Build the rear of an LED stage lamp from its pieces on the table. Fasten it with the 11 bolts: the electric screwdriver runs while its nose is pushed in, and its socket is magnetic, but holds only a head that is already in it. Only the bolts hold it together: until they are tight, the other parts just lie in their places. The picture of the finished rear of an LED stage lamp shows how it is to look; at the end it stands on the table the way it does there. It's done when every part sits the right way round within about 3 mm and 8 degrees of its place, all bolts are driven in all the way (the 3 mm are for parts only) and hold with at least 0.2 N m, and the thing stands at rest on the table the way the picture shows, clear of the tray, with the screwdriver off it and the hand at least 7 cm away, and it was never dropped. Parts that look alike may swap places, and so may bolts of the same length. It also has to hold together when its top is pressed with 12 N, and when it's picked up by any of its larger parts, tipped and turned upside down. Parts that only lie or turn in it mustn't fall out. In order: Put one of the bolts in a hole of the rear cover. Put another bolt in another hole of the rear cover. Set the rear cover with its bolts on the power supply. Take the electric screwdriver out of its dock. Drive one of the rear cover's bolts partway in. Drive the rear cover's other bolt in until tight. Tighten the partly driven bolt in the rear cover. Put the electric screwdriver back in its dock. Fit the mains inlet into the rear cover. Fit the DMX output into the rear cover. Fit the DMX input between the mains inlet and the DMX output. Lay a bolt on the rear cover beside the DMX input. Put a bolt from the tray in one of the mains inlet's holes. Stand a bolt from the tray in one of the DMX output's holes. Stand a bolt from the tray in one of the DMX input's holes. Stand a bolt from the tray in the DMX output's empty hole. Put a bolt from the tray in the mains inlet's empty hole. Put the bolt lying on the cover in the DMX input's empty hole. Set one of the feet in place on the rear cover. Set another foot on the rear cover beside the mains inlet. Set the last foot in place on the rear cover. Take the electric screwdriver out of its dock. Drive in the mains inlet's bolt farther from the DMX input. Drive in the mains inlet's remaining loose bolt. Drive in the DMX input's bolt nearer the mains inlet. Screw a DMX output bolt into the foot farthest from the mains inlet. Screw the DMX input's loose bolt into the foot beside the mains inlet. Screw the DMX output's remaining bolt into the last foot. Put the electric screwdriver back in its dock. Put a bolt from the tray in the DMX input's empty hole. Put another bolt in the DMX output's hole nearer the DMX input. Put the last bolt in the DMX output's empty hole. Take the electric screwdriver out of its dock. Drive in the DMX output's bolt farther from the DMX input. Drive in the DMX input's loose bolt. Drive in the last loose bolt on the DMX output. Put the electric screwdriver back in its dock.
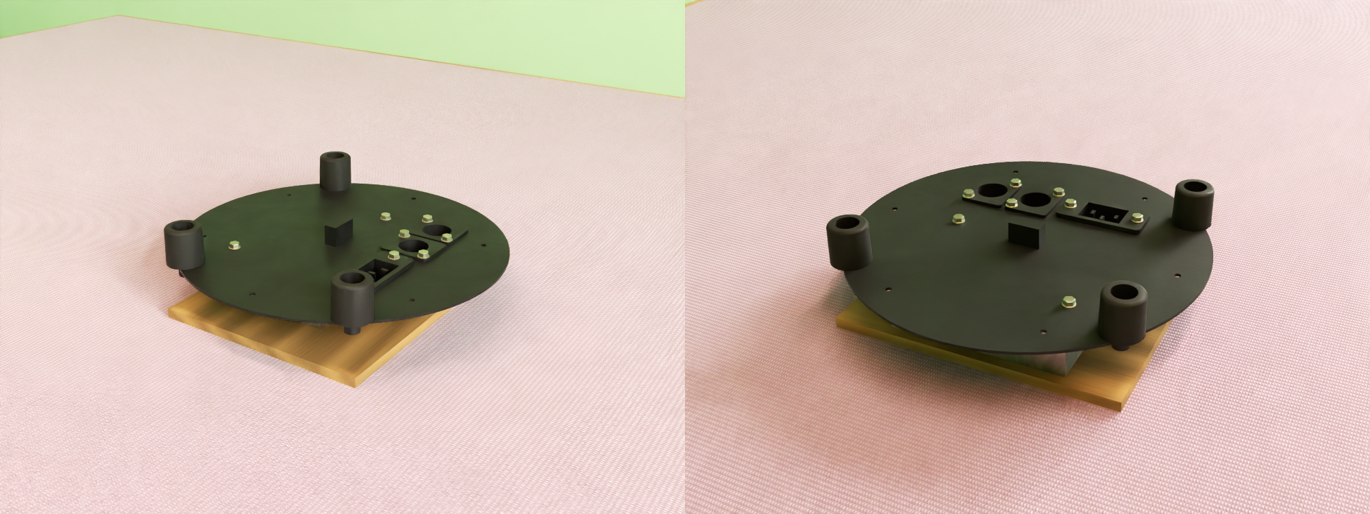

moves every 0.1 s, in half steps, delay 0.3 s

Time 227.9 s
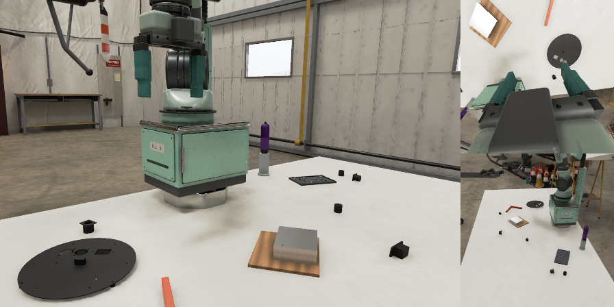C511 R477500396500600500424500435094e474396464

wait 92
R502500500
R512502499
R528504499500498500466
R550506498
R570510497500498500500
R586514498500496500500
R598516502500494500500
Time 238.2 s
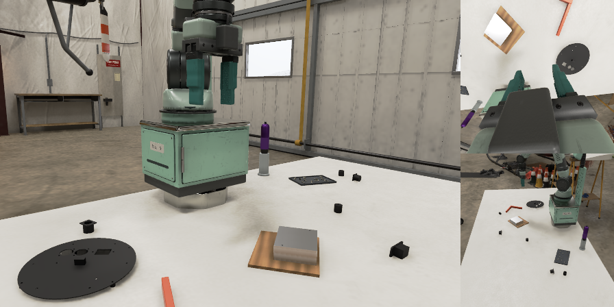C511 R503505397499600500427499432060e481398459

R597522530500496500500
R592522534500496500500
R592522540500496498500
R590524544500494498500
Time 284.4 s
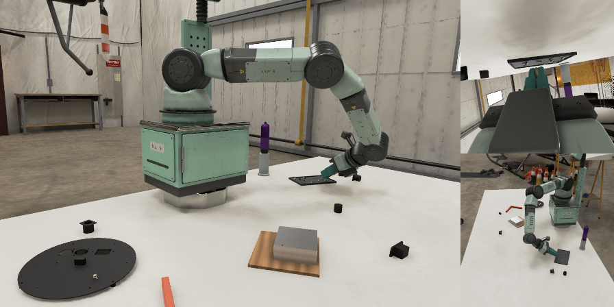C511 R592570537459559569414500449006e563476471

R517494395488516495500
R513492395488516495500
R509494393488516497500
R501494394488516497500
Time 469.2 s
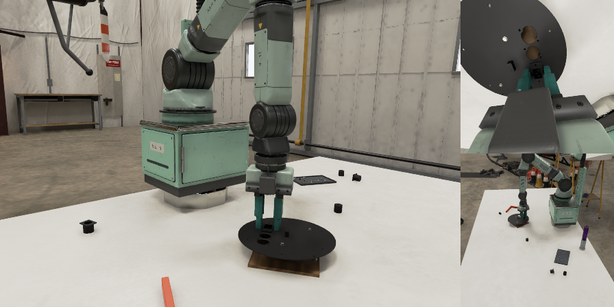C511 R524570419500600501403500525028e516431429

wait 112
R500494500
R498488498500500500515
R486480493500502500500
R469474485
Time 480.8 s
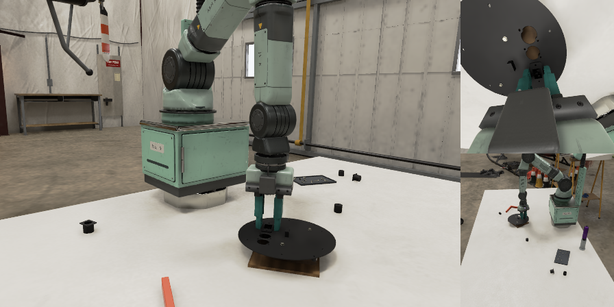C511 R524570419500600501403500525028e516430429

R449470478500504500500
R431472473500506500500
R415478468500508500500
R405486468500510500500
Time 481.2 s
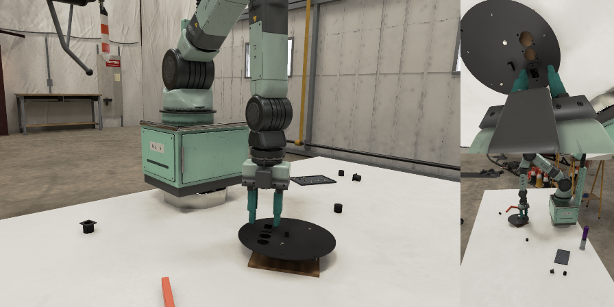C511 R518564416500600501404500527043e510425429

R401490474500510500500
R399492480500508500500
R397494488500508500500
R396496495500508502500
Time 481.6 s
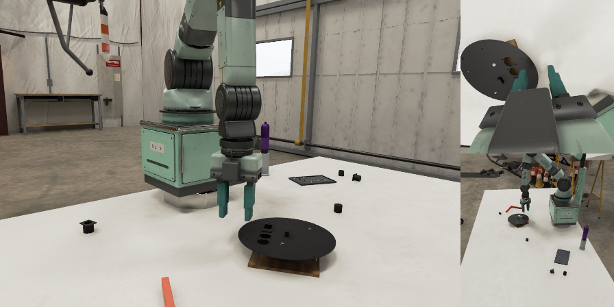C511 R501561410501600501405500532043e492422425

R394500501500510502500
R394502507500510500500
R395504517500510500500
R399504522500508500500
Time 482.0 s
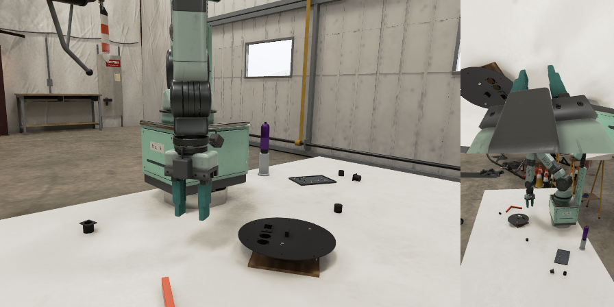C511 R479560408500600501407500538043e474421423

R399506528498508502500
R399508534498510502500
R404512540500510500500
R410514546500510500500
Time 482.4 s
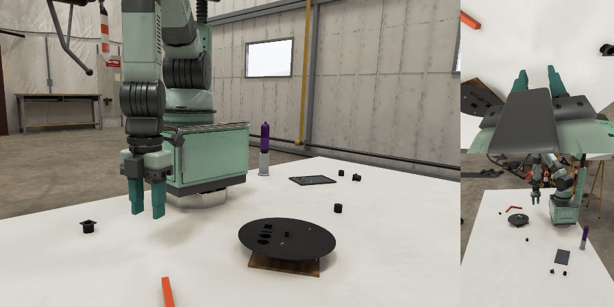C511 R456561412501600500410501544043e455421425

R414516550500508502500
R420520552500508502500
R436522545500508500500
R454522536
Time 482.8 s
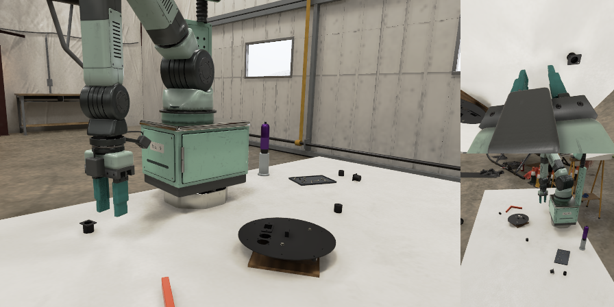C511 R436563421501600500414501550043e438424430

R471518525500502500500
R485512513
R494506502
R498502500
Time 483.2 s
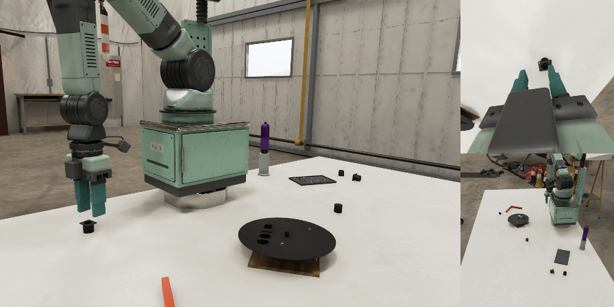C511 R423568431501600500416501554043e426428434

hold
hold
hold
hold
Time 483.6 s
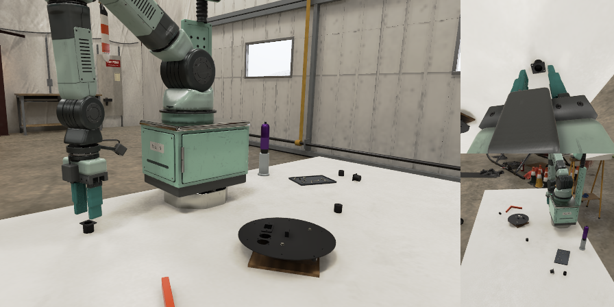C511 R422569431500600500416501554043e425429434

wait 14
R500502500
R498506502500502500500
R498510502
R498514502
R498518502502500502500
R498518502
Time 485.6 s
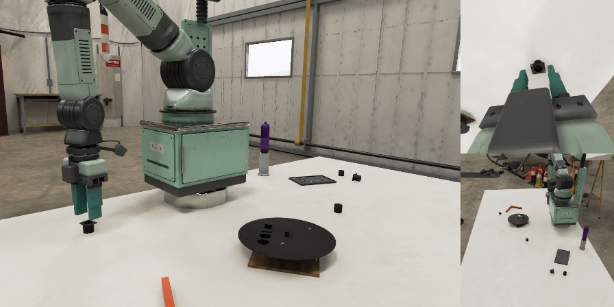C511 R422571431500600500416501555043e425430433

R500516500
R500510500
R500504500
hold
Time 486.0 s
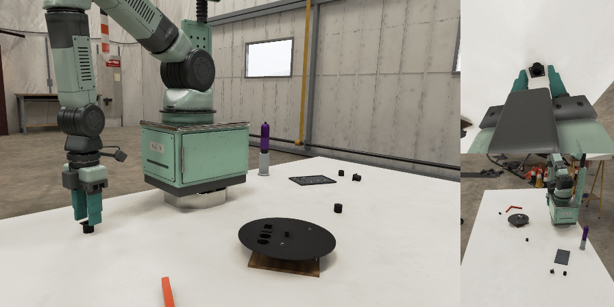C511 R422574431500600501416499555043e425434430

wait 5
R500500500500500500460
R500500500500500500460
R500500500500500500460
R500500500500500500460
hold
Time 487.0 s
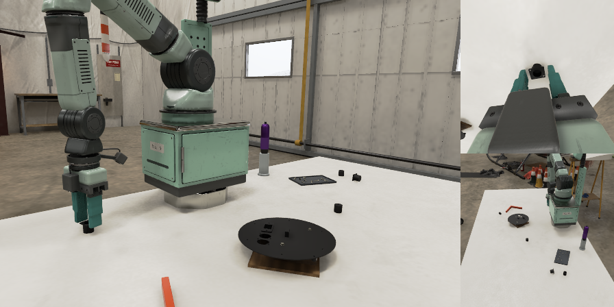C511 R422574431500600501416499555043e425434429

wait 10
R500496500
R502492500
R510484492
R517476481500498500500
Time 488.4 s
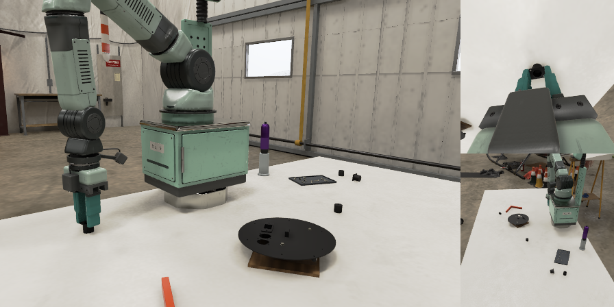C511 R422574431500600501416499555031e425434430

R531468469500496500500
R542466456500494500500
R558470445500492500500
R571472437500492500500
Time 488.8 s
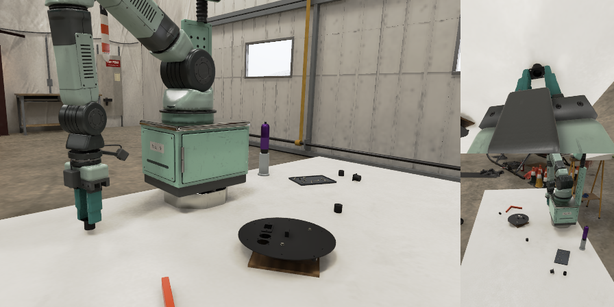C511 R424570429500600501416499554031e430429430

R577476439500492500500
R582478442500490498500
R586480448500490498500
R590484452500492500500
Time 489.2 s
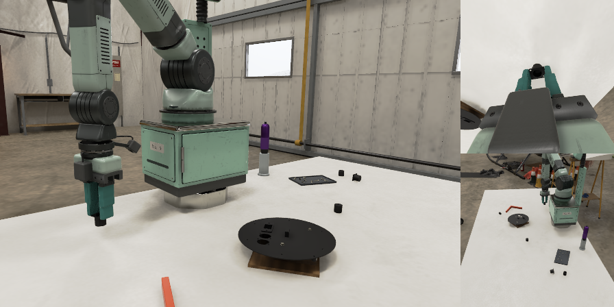C511 R438564417499600500413499549031e445424426

R592486458498492500500
R595488464498490500500
R599490472500490500500
R601494478500492500500
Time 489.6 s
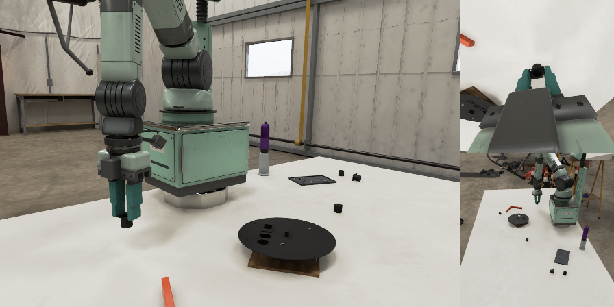C511 R456560406499600501410499544031e462421423

R599496484500492498500
R598498488500492498500
R598498494500492500500
R600500498500492500500e566506509
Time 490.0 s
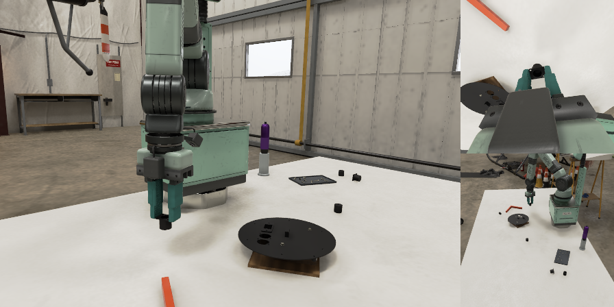C511 R480558400499600500407500537031e479421423

R602502504500492500500
R599506510500492500500
R589510512500492498500
R573514515500494498500
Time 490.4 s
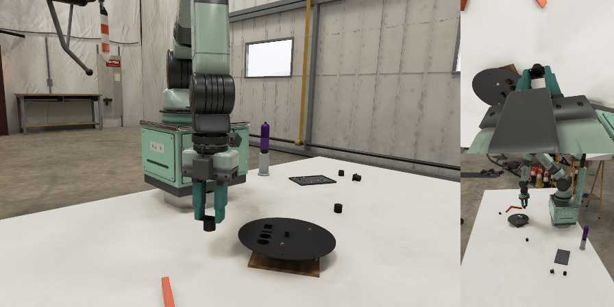C511 R499558399499600500405499532031e494422425

R553516512500496500500
R534518507
R514514503500498500500
R504510502
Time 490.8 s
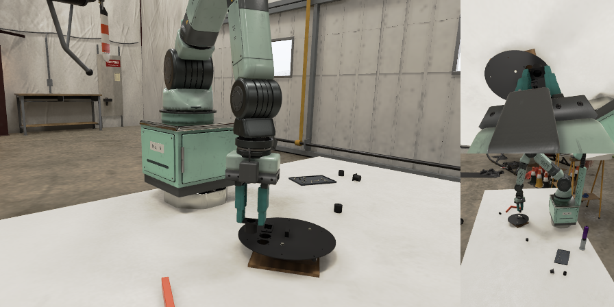C511 R518561402499600500404499527031e506425427

hold
hold
hold
hold
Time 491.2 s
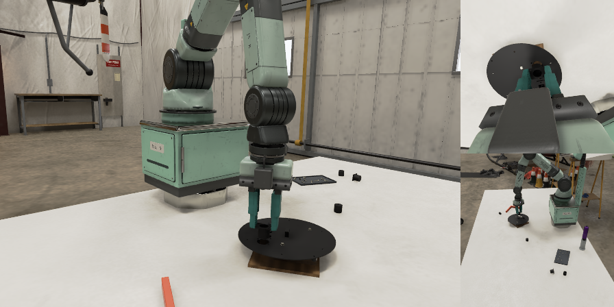C511 R520563402499600500403499526031e508427426

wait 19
R500504498
R500508498
R500508500
R500508500
R500508500
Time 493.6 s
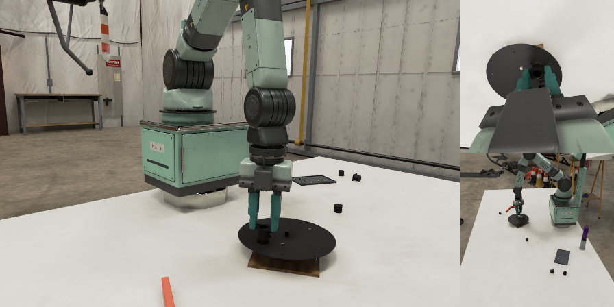C511 R520563402499600500403499526031e508428426

R500508500
R500506500
R500500500
hold
